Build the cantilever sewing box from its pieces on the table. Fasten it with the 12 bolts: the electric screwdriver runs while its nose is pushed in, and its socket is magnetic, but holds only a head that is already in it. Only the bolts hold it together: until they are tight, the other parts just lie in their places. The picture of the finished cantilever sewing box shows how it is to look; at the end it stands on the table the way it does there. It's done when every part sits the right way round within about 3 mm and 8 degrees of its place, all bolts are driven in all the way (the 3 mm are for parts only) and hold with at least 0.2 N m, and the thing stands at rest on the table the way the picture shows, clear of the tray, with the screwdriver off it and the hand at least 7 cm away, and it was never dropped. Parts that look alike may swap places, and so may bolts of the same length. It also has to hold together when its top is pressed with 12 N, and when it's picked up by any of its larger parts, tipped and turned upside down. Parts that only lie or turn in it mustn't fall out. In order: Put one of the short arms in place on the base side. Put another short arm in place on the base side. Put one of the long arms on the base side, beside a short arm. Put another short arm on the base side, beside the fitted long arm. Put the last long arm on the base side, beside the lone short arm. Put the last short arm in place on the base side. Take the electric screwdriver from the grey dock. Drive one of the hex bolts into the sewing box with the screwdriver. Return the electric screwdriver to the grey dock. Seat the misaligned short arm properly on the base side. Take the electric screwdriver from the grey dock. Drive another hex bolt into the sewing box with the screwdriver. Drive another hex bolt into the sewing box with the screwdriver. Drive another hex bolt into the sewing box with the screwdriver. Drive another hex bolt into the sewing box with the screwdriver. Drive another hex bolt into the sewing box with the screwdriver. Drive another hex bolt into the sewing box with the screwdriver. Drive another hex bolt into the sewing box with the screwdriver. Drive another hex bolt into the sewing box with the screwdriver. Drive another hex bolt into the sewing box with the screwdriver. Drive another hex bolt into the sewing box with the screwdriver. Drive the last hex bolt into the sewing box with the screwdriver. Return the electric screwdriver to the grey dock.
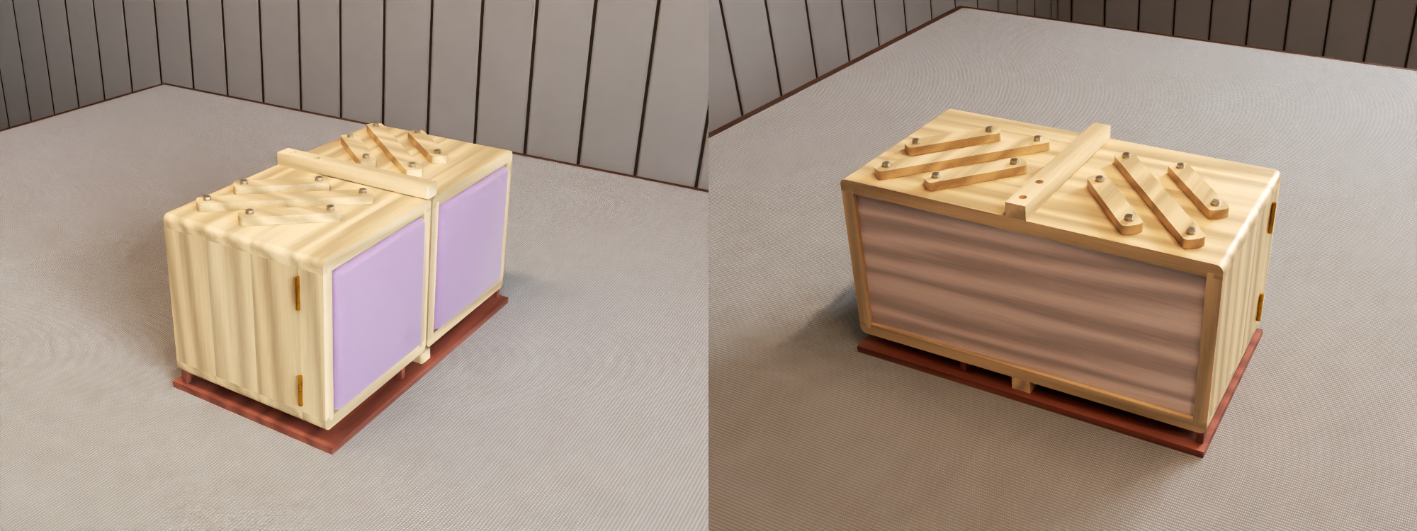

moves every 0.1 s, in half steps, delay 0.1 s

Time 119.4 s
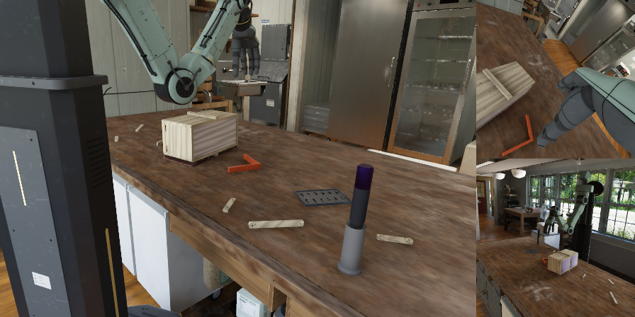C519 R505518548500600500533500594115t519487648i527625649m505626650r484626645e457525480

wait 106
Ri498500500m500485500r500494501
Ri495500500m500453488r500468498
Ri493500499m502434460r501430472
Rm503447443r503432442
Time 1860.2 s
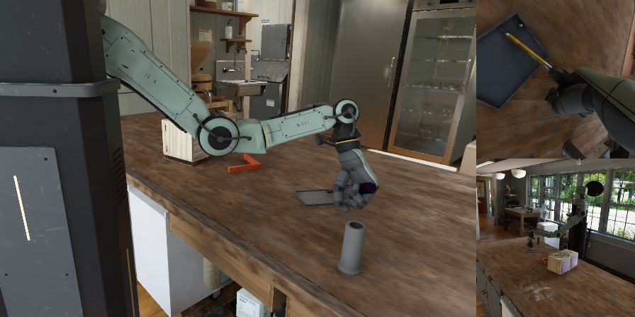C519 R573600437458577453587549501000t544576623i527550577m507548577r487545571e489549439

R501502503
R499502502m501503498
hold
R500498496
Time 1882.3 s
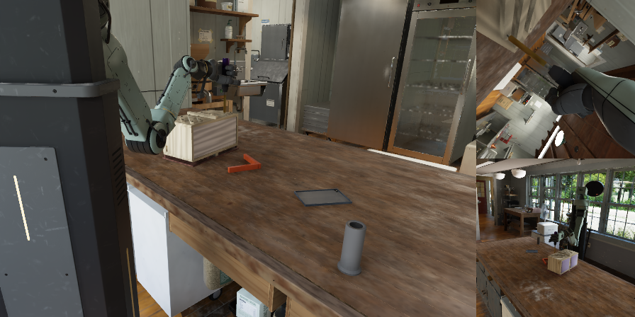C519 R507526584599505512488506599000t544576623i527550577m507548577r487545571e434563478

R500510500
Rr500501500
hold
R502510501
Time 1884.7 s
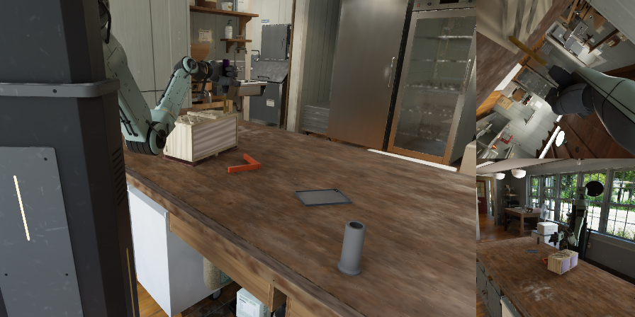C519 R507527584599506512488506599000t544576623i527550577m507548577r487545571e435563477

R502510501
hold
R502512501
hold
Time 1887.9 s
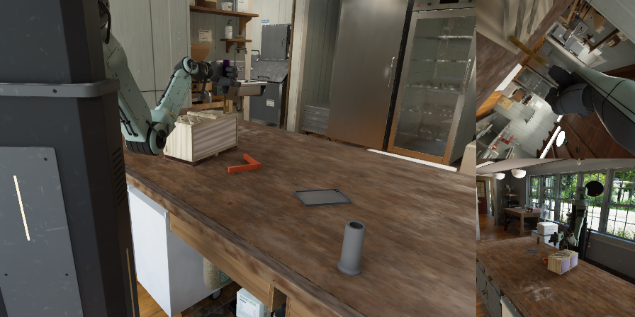C519 R507527584599506512488506599000t544576623i527550577m507548577r487545571e435563477

R502506501
R502500501
R500490500
R496480500
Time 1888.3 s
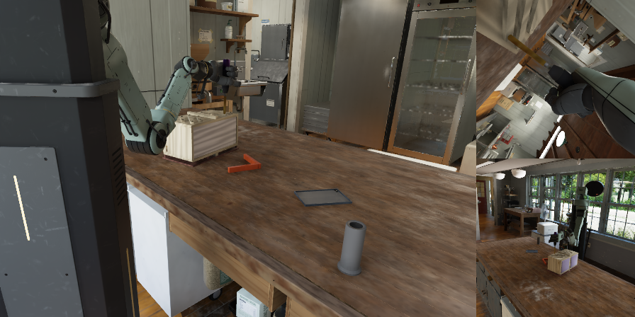C519 R507527584599506512488507599000t544576623i527550577m507548577r487545571e435563478

R494472499
hold
R498494499
hold
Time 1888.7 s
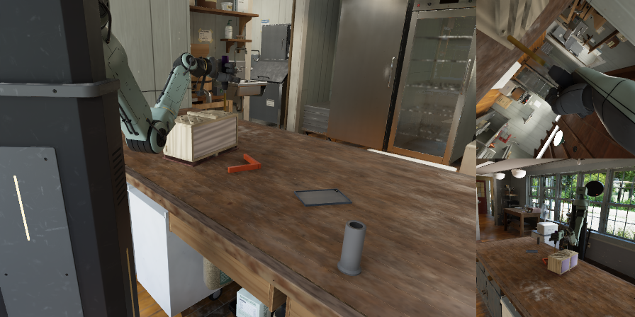C519 R507523583599504512488507599000t544576623i527550577m507548577r487545571e435562479

Rr500502498
hold
hold
hold
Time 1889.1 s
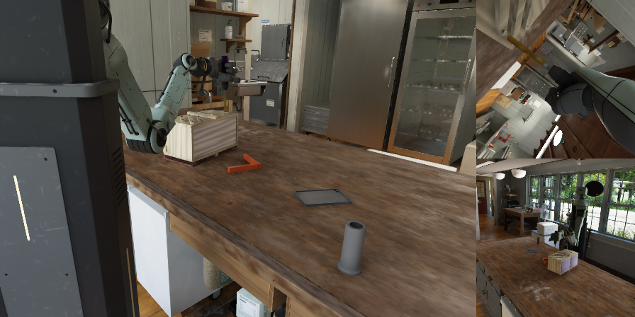C519 R507523584599504512488507599000t544576623i527550577m507548577r487545570e434562479

hold
Rr499501499
Ri501507494
hold
hold
hold
Rr500501499
hold
hold
hold
hold
Rr501501500
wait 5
Rm499503499r499501499
hold
hold
Ri500507494
Rm500502498
hold
hold
Rm501502498
Ri501507494
hold
Rr500501498
hold
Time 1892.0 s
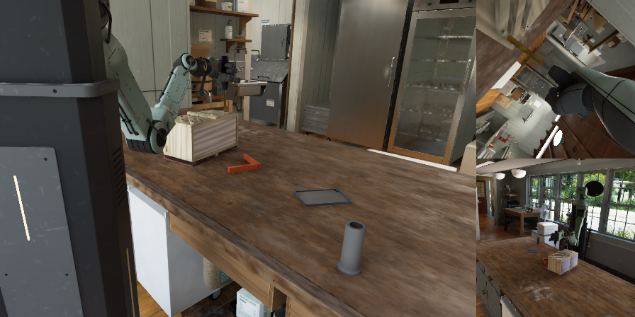C519 R507523584599504512488507599000t544576623i527550577m507548577r486545571e434562479

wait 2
R501498498501500503500
R514484485500504507500
R533468469500510512500r501501499
R550466454499514516500i501507494
R564478443497518520500
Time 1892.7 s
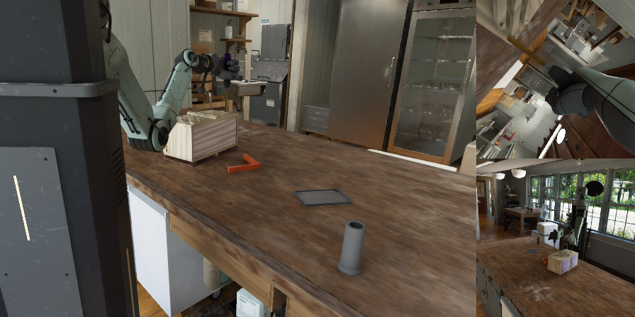C519 R510520580599508508491507599000t544576623i527550577m507548577r487545570e436561480

R569494439498520522500r500501499
R570508437500520523500m499503499
R568518436501522522500
R566522433501522522500
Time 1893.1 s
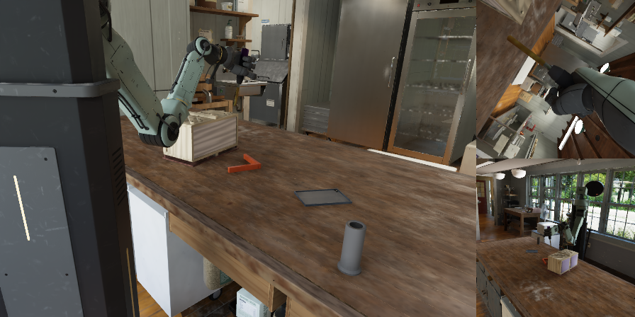C519 R525519566597523494504508600000t544576623i527550577m507548577r487545571e444558482

R561526432501522522500r499501499
R560526431502522520500
R559526428502524520500m500502498
R555528426502524520500
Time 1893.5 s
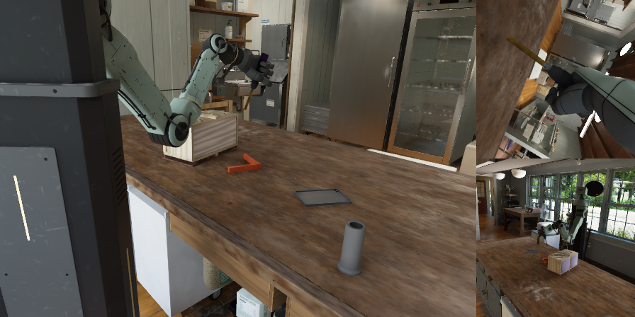C519 R539526551590537479519509598000t544576623i527550577m507548577r487545571e452557479

R553530427502522520500
R554532425502522520500
R554532425503524518500
R549534425503526518500
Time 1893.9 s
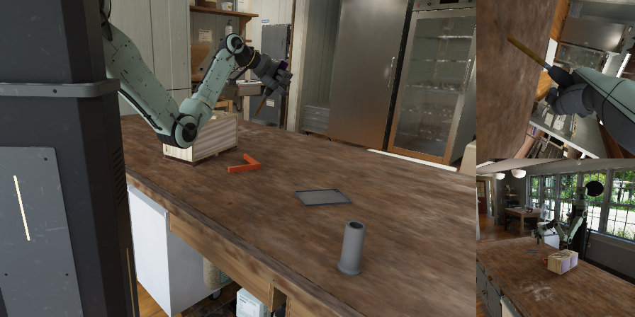C519 R551534533579550465535511593000t544576623i527550577m507548577r486545571e459556475

R544536426504526519500m501503498
R542536425504524519500
R540538424504524517500
R541540422504526517500
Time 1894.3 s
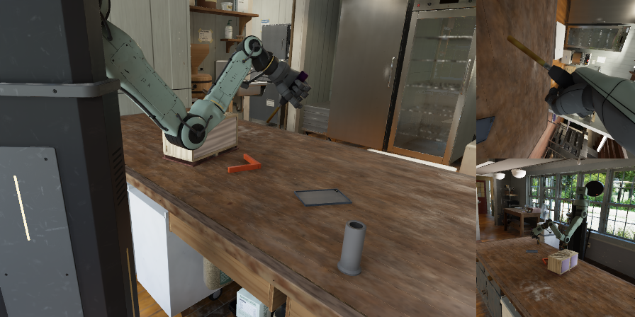C519 R561542516563561452550515585000t544576623i527550577m507548577r486545571e466555470

R538544420506528518500
R536544419506528518500
R535544418506528518500
R532542419506528518500r501501499
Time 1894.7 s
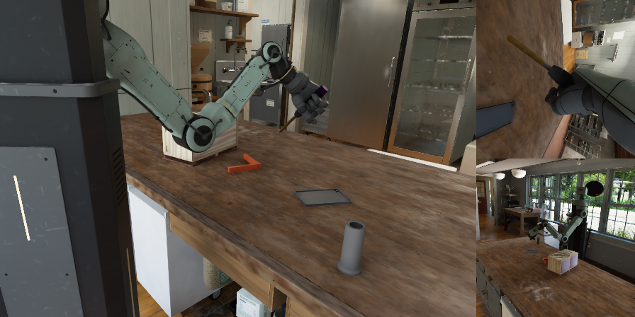C519 R569553497544569443565520574000t544576623i527550577m507548577r486545571e472555464

R528544421504528517500m499502498
R527542423505530515500
R523540425507530516500
R521540426507530516500
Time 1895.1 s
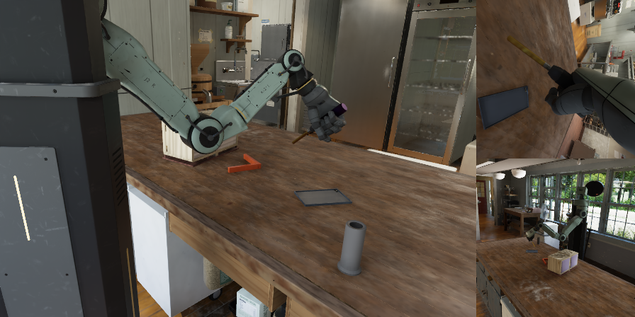C519 R575564479521575438577526558000t544576623i527550577m507548577r487545571e479553457

R519540427505530515500r499501499
R519540427506530513500
R518540429506530513500
R514542429506530513500
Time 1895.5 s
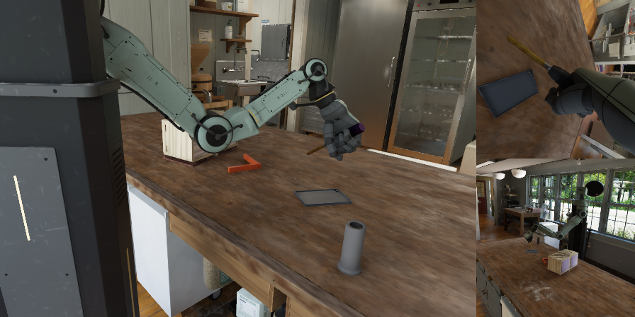C519 R578573463497579438585534540000t544576623i527550577m507548577r487545571e485551451

R513540430506532513500
R512542432506532513500
R510542435504530512500m501502498
R509540440505530510500
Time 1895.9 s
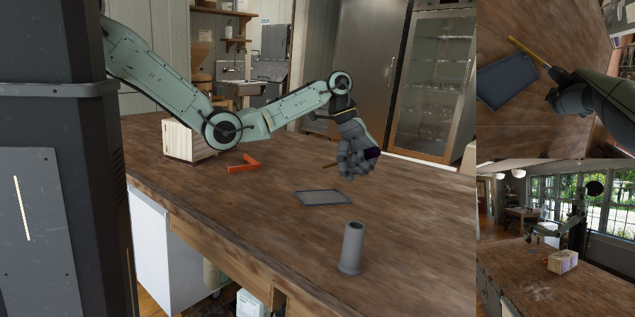C519 R580583447474579445588543520000t544576623i527550577m507548577r486545571e492546445

R507540450505526508500
R504542460503520507500r500500499
R502536478502512504500
R500528496
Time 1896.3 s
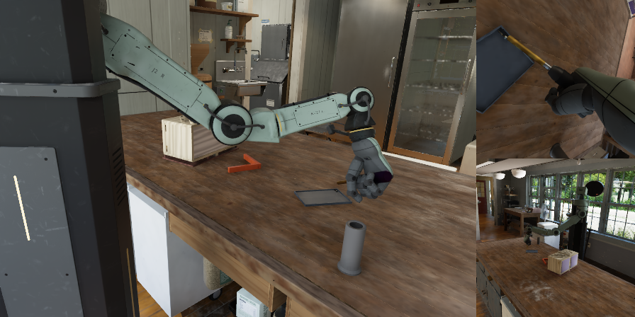C519 R581593436457577454586550503000t544576623i527550577m507548577r486545571e498541439

R501516503
Rm499502498
hold
hold
